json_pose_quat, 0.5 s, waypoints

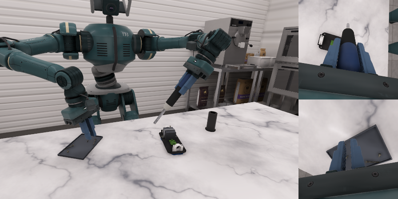R 486 -175 65, 1 23 -97, 58 -79 -18, 11. L 552 142 224, -19 -53 -83, -98 18 11, 31. Base. Camera 1051 -213 373, -86 40 -31, 41 91 4
{"right": {"position": [0.486, -0.175, 0.065], "rotation": [0.106, -0.946, -0.302, -0.041], "gripper": 0.011}, "left": {"position": [0.552, 0.142, 0.224], "rotation": [0.254, 0.623, -0.725, 0.145], "gripper": 0.031}, "base": [0.000, 0.000, 0.000]}

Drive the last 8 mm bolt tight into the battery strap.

{"right": {"position": [0.473, -0.253, 0.045], "rotation": [0.000, -0.984, -0.181, 0.000]}, "left": {"position": [0.558, 0.147, 0.219], "rotation": [0.278, 0.559, -0.760, 0.182], "gripper": 0.001}}
